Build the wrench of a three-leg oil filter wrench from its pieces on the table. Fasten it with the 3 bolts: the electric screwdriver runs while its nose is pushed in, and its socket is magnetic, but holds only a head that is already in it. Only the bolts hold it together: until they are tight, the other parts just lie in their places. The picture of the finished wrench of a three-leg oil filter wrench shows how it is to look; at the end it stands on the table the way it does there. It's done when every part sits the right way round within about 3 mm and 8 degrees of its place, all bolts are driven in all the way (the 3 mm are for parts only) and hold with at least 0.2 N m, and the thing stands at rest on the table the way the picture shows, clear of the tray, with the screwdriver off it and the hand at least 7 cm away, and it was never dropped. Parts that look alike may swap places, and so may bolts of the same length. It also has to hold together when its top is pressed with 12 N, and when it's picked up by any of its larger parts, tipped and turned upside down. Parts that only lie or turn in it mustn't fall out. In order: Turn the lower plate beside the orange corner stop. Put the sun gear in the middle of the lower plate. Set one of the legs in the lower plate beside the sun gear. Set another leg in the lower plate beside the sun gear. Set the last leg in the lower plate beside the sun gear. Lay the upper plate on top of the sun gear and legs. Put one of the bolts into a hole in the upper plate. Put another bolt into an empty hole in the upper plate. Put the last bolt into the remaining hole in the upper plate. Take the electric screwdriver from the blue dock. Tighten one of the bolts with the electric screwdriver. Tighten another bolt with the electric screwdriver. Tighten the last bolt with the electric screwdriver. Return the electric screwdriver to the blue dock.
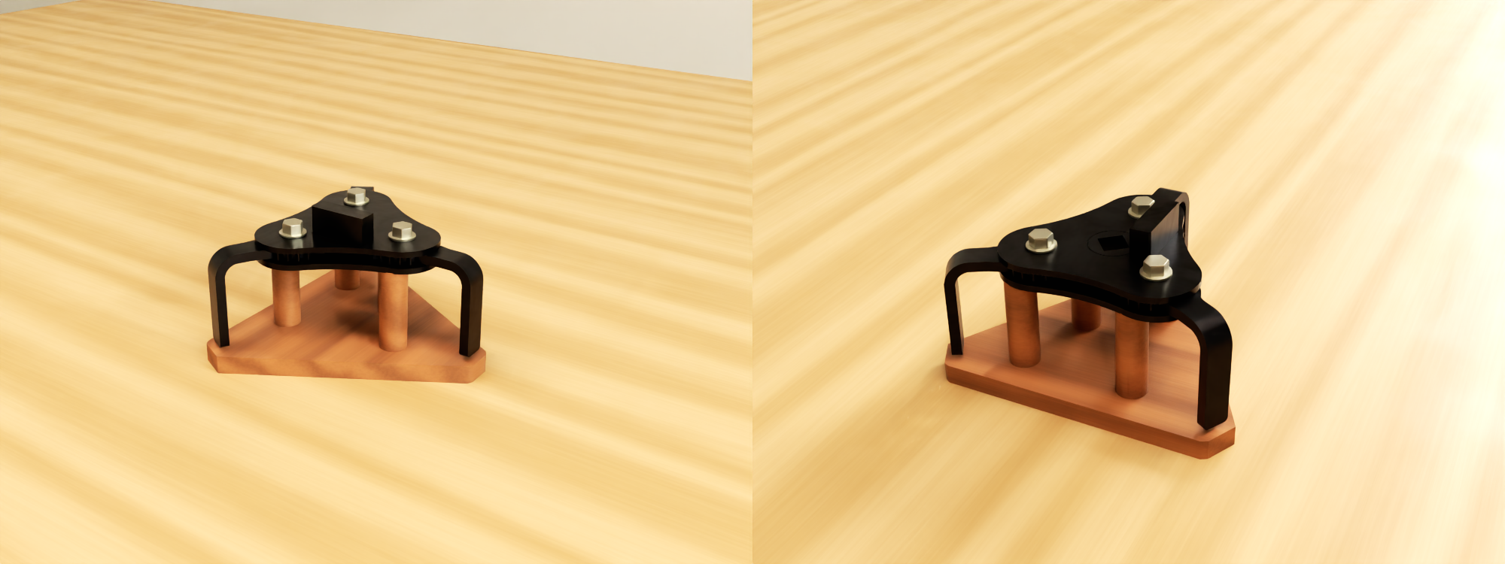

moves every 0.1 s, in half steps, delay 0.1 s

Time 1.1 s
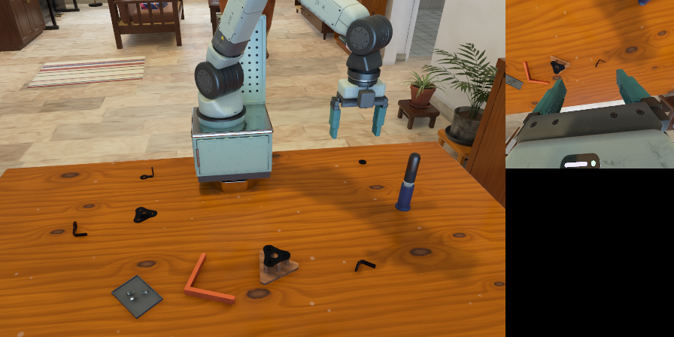C533 R560616460500600500600500509094e506531516

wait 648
R494504499
R483518494
R468534489500502500500
R451554481500504500500
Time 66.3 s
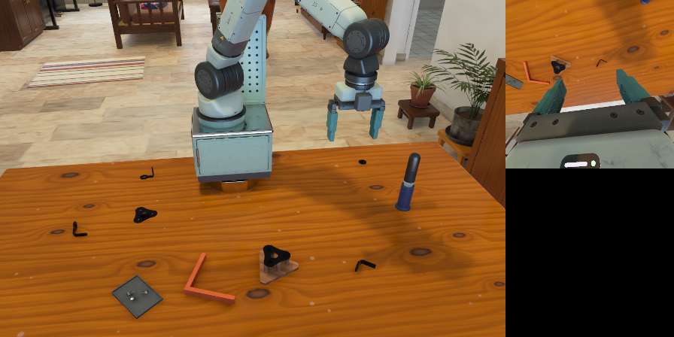C533 R558618459500600500600500509094e506531516

R442568475500504500500
R440574474500504500500
R440576476
R440574476500502500500
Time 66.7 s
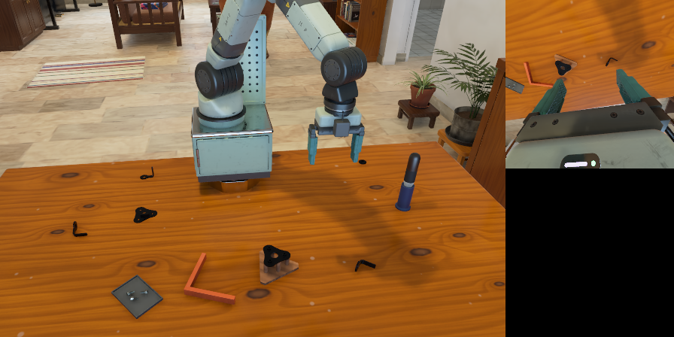C533 R546633454500600500600500506094e504532512

R442576475500504500500
R440582474
R444584477500504500500
R446582476
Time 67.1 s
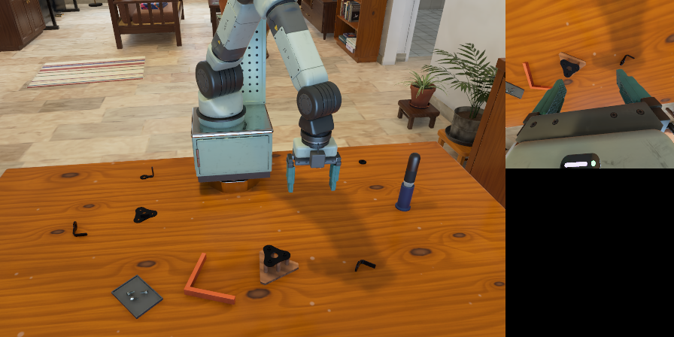C533 R533649449500600500600500504094e503536504

R444584475498504500500
R442586477
R441588479500504500500
R447584480
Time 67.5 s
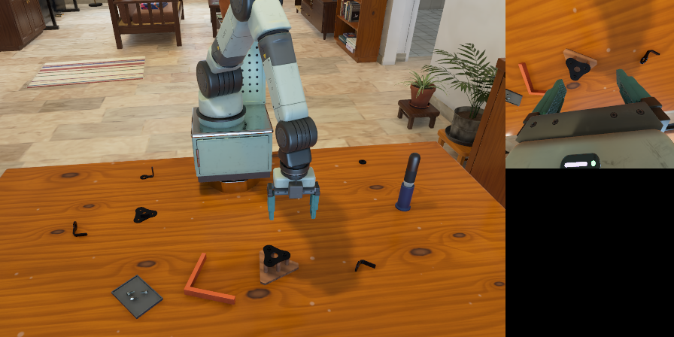C533 R521668444500600500600500502094e502544493

R462570485
R479558491
R495540497
R500522498
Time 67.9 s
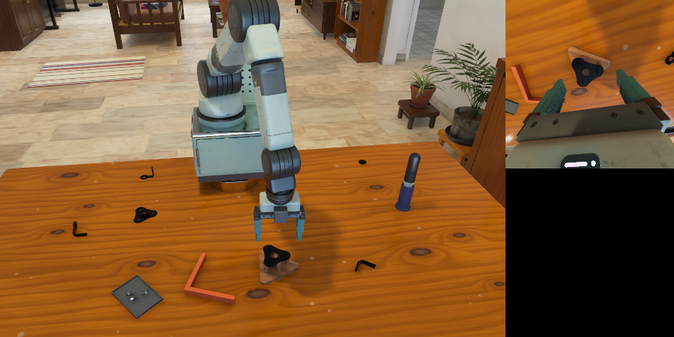C533 R515682442500600501600500501094e500553483

hold
hold
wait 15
R500500500500502500490
R498510498
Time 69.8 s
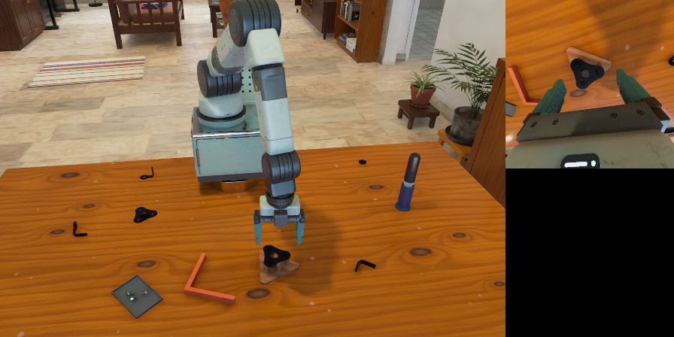C533 R515683442500600500600500501094e501555481

R497522493
R498534491
R497544493
R498540498
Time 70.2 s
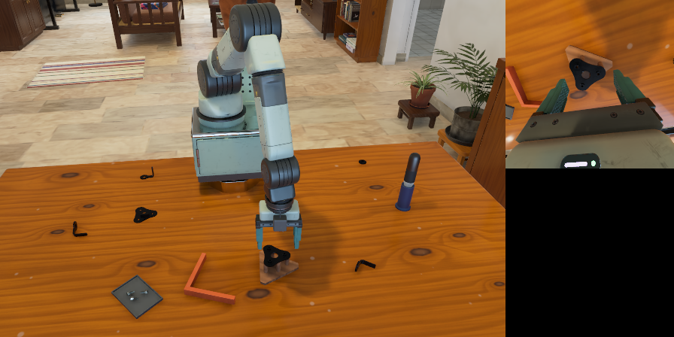C533 R514687440500600501600500500084e501558479

R498532500
R500522500
R500518500
R500512500
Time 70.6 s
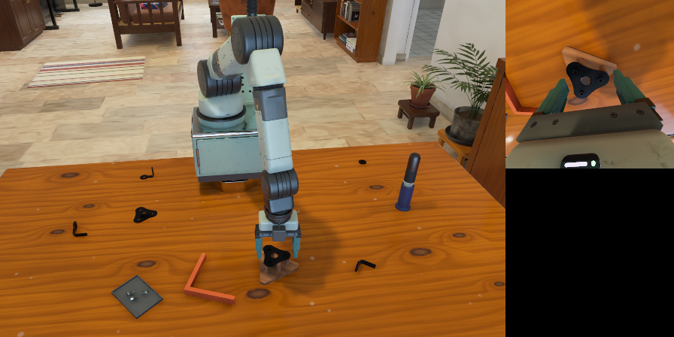C533 R514694440500600501600500500084e502563475

hold
hold
R500500500500502500460
R500500500500502500460
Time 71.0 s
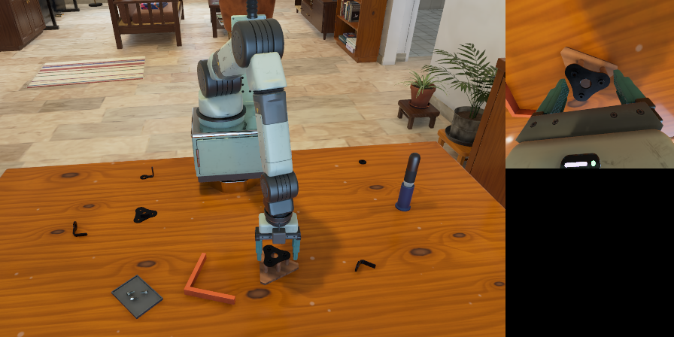C533 R514696440500600501600500500084e502564475

R500500500500500500460
R500500500500500500490
R500500500500500500490
R500500500500500500490
hold
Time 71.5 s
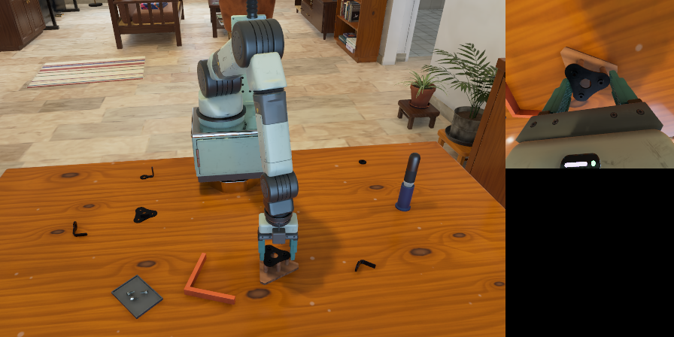C533 R514696440500600501600500499070e502564475

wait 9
R500492500500502500500
R498484500500508500500
R498484498500532500500
R497492497500562500500
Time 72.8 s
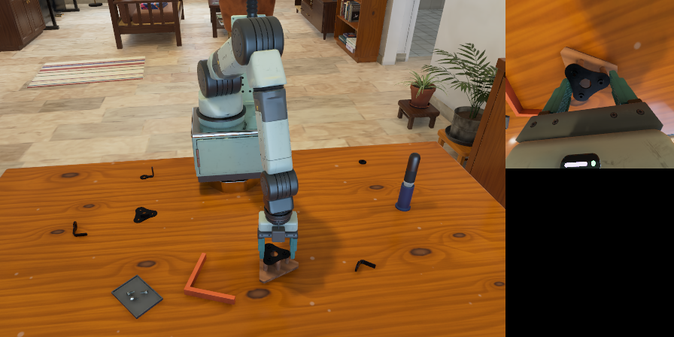C533 R514694440500600501600500494070e502563475

R497498495500578500500
R497500495500580500500
R499504496500560500500
R500508498500534500500
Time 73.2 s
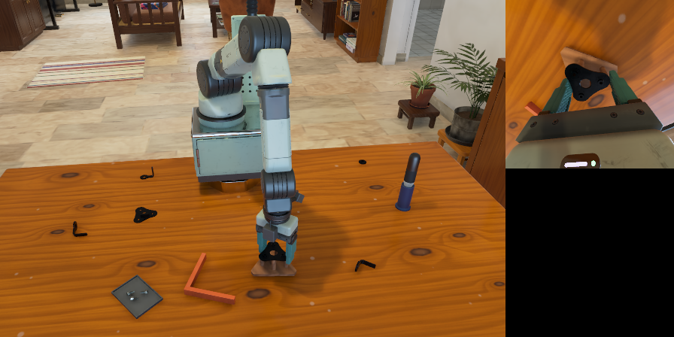C533 R513694439500600501582500443070e506563477

R500510498500516500500
R502508500
R502506500
hold
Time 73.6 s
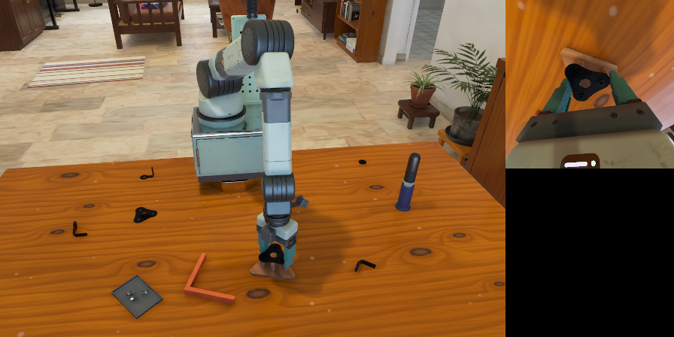C533 R514696439500600500576500435070e508565477

hold
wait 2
R500500500500500500514
hold
hold
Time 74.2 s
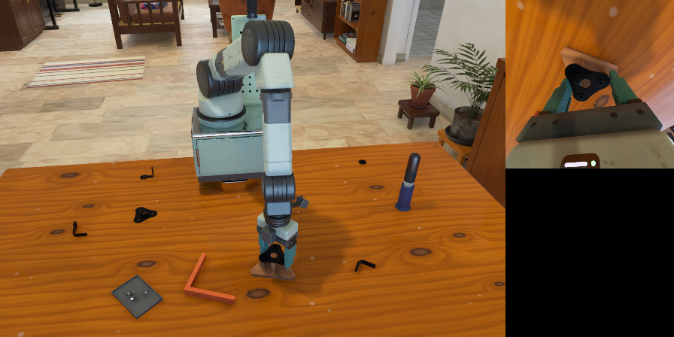C533 R514696439500600500576500435070e508565477

hold
R500498500
R500484500
R502466500
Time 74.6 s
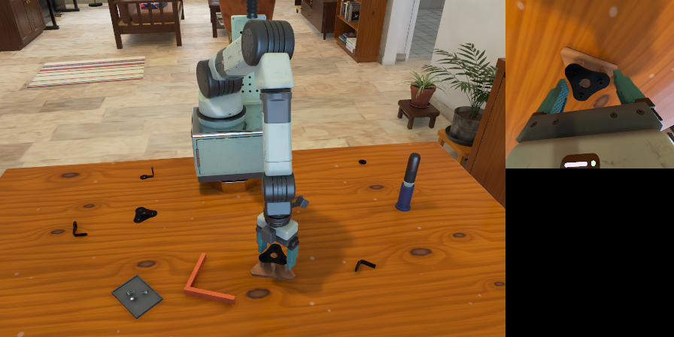C533 R514696439500600501576500435084e508565477

R502456500
R500456502
R500468502
hold
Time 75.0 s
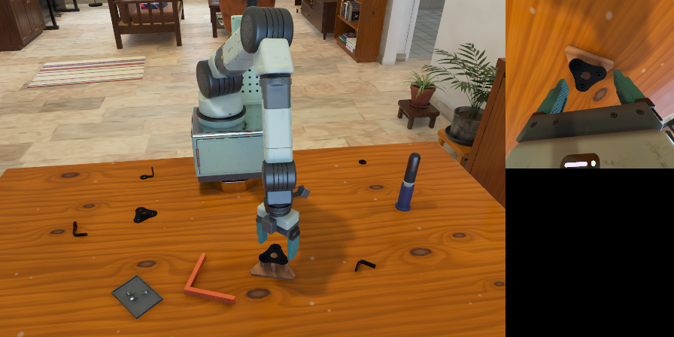C533 R514687439500600500576500435084e508559481

hold
hold
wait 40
Re493500496
Re479498491
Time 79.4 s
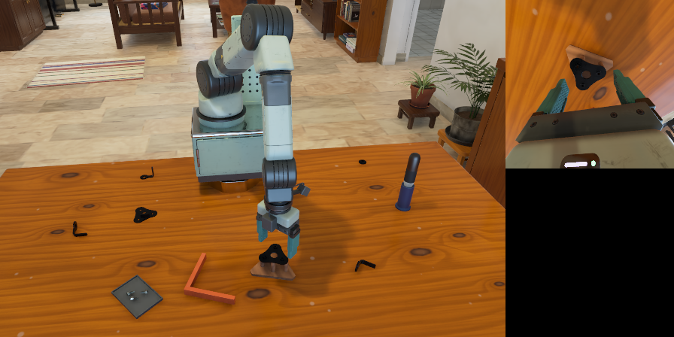C533 R514686439500600500576500435084e508558482

Re468496489
Re466498488
Re466498488
R503494505500500500468e475494494
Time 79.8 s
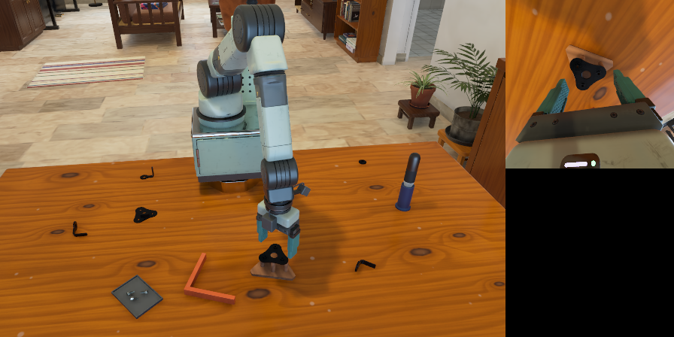C533 R514686439500600500576500435084e502558480

R507484514500502500500
R521480533500504500500
R540484558500506500500
R554488578500508500500
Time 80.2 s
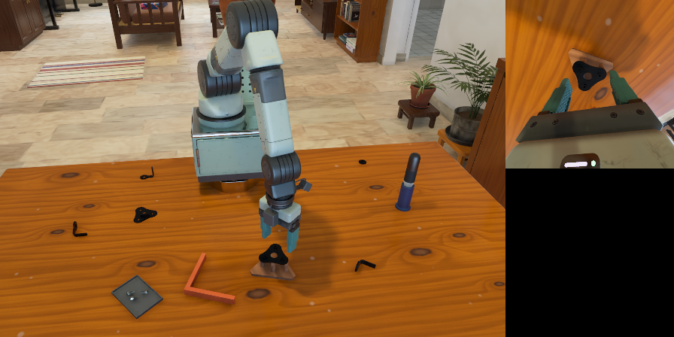C533 R516684443500600500575500434064e500555481

R560490587500510500500
R560490587500510500500
R561490583502510500500
R563490584502510500500
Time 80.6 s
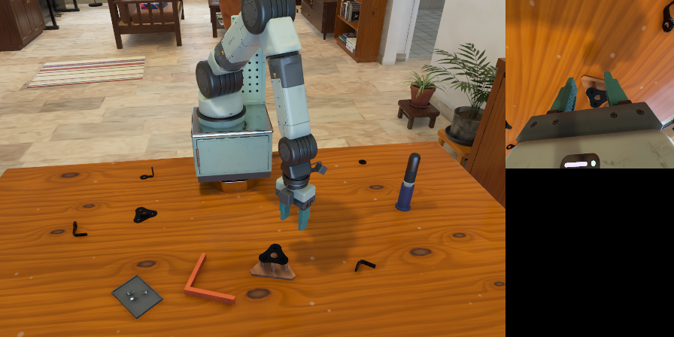C533 R528681460500600500571500429052e510549491

R563492584500510500500
R562494588500510500500
R559496583500510500500
R565498584500510500500
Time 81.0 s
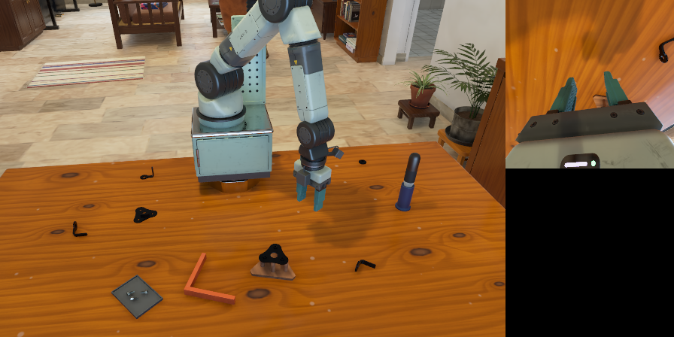C533 R541680478500600500565500424052e521546503

R569502585502510500500
R567502583502510500500
R565502584500510500500
R562502588500510500500
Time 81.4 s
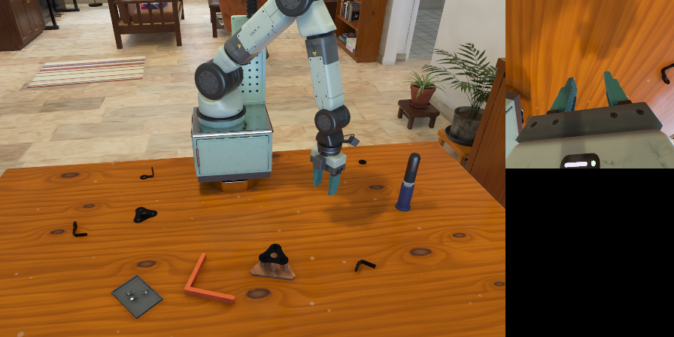C533 R555680495500600500559501419052e531546517

R559504591500510500500
R557504593500510500500e528508566
R558506597500510498500
R557508595500510498500
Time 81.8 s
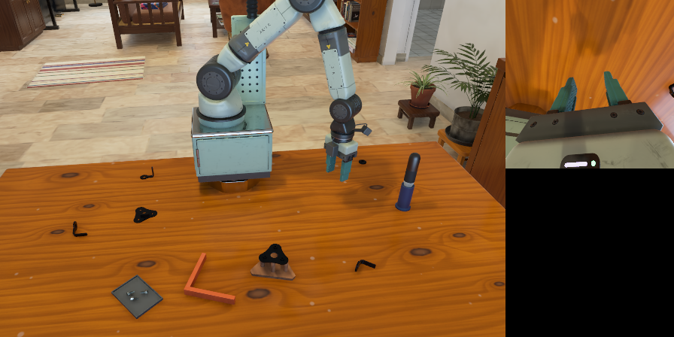C533 R568680515499600500553500415052e539548532

R554512596500510500500
R553514594500510500500
R556516590500510500500
R556516586500510500500
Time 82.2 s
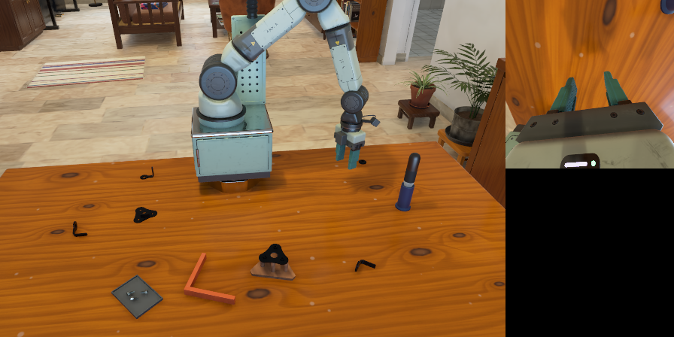C533 R579683534500600500546500411052e544551548

R557518583500510500500
R558518581500510500500
R563518586500510498500
R562518588500508498500
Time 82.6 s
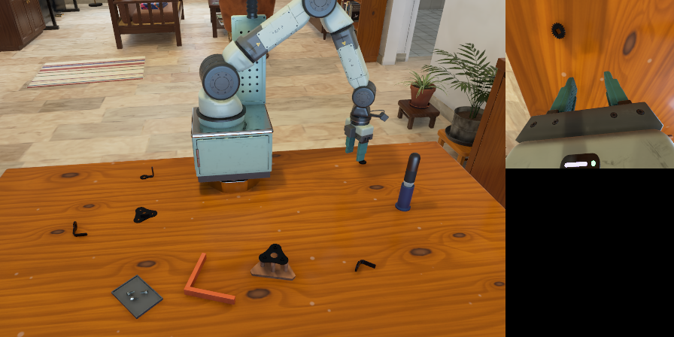C533 R591686552499600499540500408052e549559563

R560518589500508500500
R545522572500508500500
R524532540
R509532514
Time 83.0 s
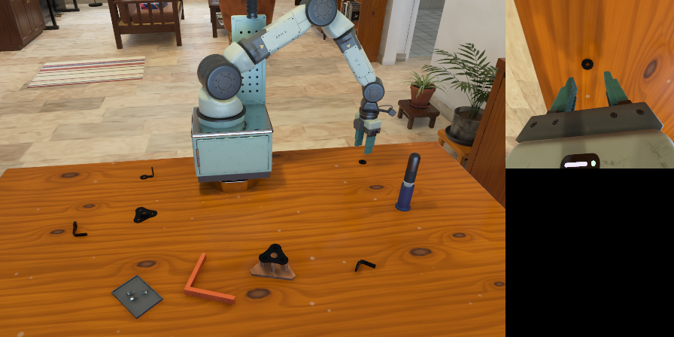C533 R602690569499600499535500406052e551569576

hold
R502504500
R500500498
hold
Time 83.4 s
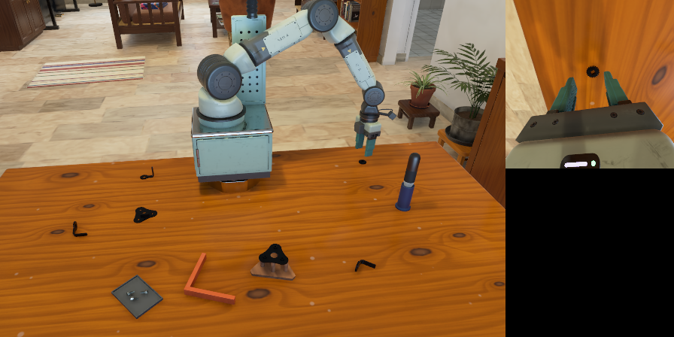C533 R604695572500600499533500406052e553573577

hold
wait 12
R500500500500500500488
R500500500500488500500
R500502498500466500500
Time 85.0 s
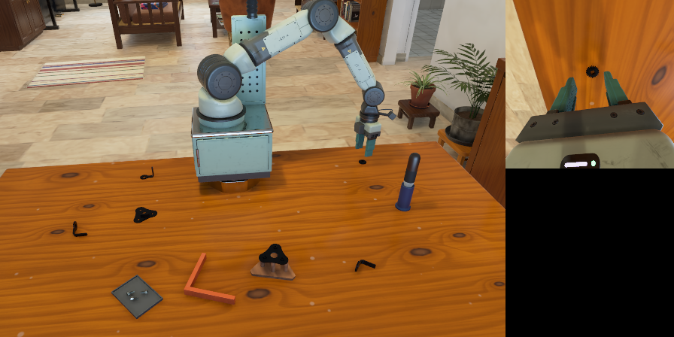C533 R604695572500600499534500406049e553573577

R501504496500442500500
R503506495500424500500
R503506495500416500500
R502506492500414500500
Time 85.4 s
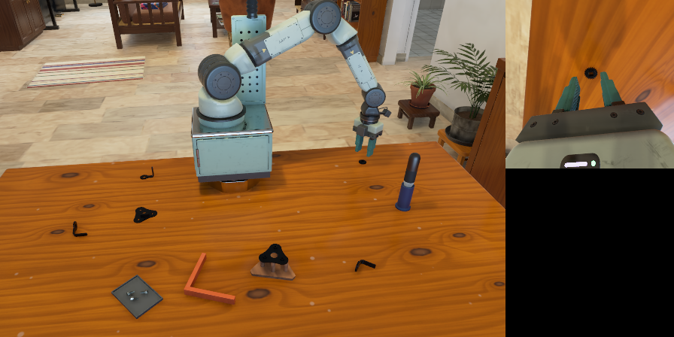C533 R605696571500600499572500430040e554572573

R499504494500412500500
R501504494500412500500
R501506494500410500500
R500506492500412500500
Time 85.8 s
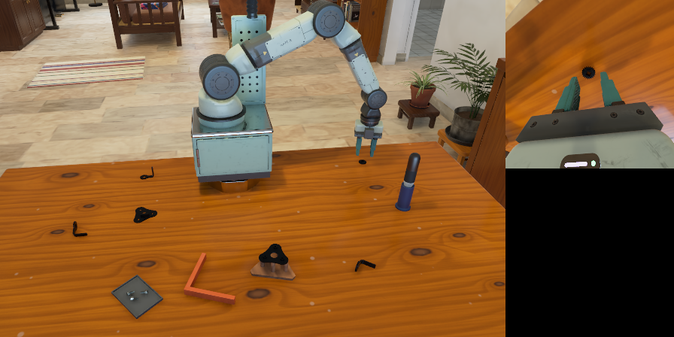C533 R605697570500600499599500487040e556572566

R500510492500418500500
R501518494500424500500
R501526496500446500500
R498530498500474500500
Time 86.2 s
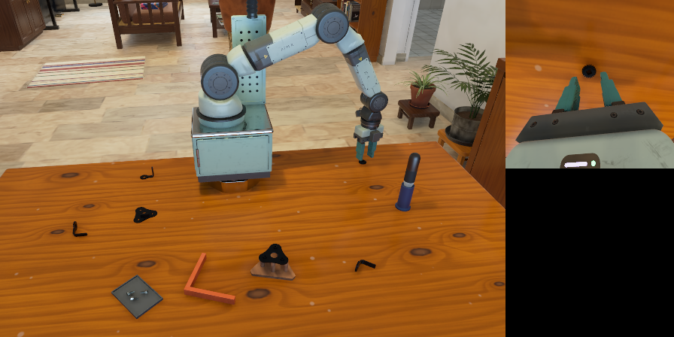C533 R605699568500600500590500544040e558574559

R500526498
R502522500
R502512500
R500506502500500500460
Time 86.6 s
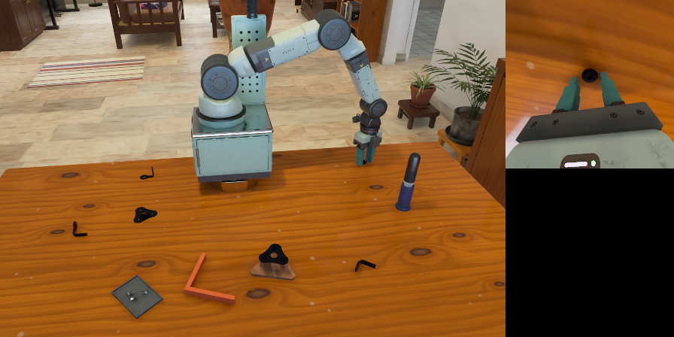C533 R605704568500600500587500549040e560578558

hold
R500500500
hold
hold
hold
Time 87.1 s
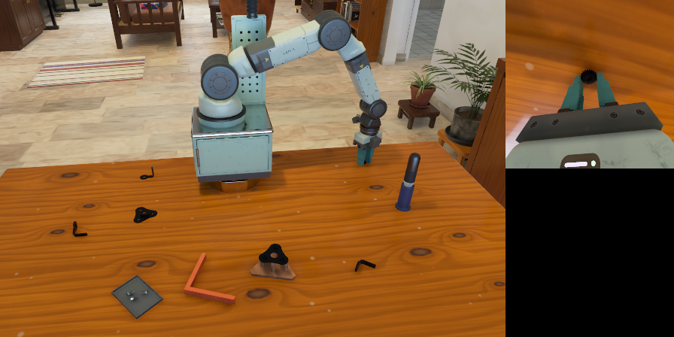C533 R605705568500600500587500549028e560579558

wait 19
R500494500
R500476500
R495458493
R484450478500498500500e481452475
R468456460500496502500
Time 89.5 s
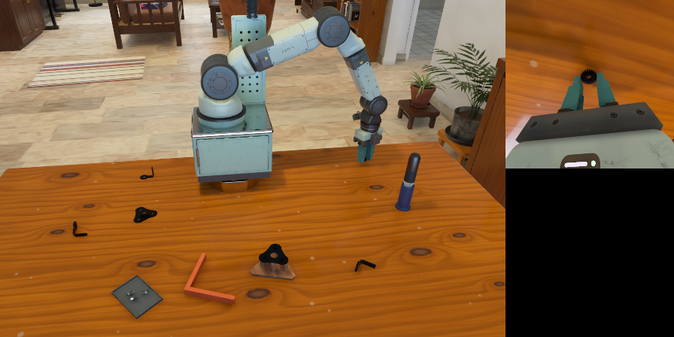C533 R605700568501600500587500549028e558575557

R452468438500496502500
R443478424500494500500
R439480415500494500500
R440480413500494500500
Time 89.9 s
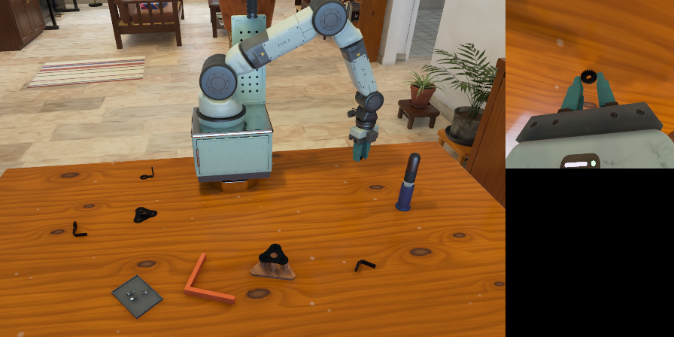C533 R596693555501600500585500552028e553565548

R442478411500494502500
R444480414500494502500
R443480409500494500500
R441482409500494500500
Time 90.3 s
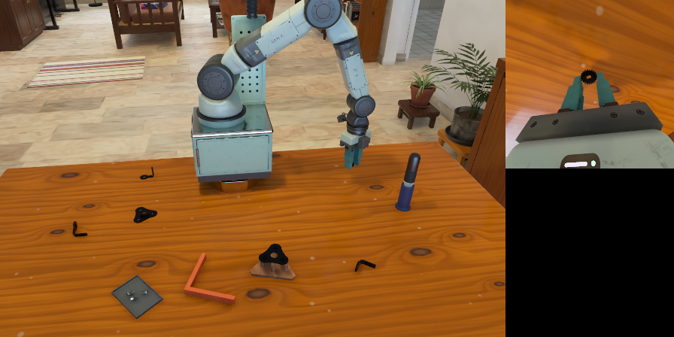C533 R584689537500600500583500556028e547557536

R441482409500494500500
R439482408500494502500
R442482413500492500500
R443486415498492500500
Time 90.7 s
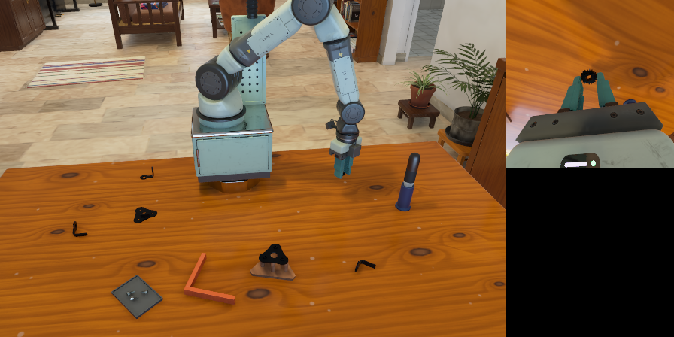C533 R573685520501600500581499559028e538551521

R443492409498494500500
R443496409500494502500
R440496413500494502500
R435496414500494500500
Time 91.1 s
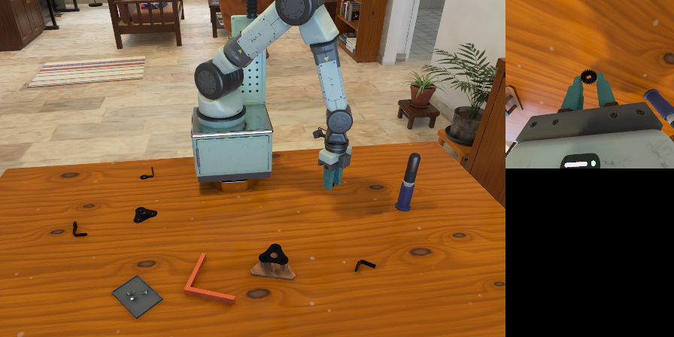C533 R559683499501600500577500564028e528549508

R434496418500494500500
R433496417500494500500
R434496418498494500500
R434496418498494500500
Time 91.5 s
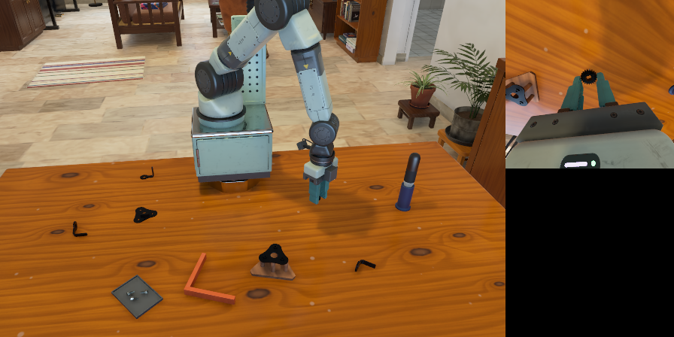C533 R545682481501600500574499567028e516548496

R436498418500494500500
R439502417500494500500e429516449
R440508413500494500500
R438510412500494500500
